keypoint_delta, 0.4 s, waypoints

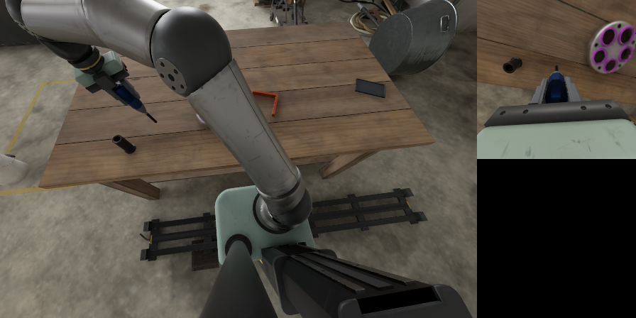R -351 390 389, 13 99 7, 88 -15 45, 33. Base. Camera 631, 0 91 40, 100 0 0

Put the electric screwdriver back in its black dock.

R382507452480494489463509480 B500500500
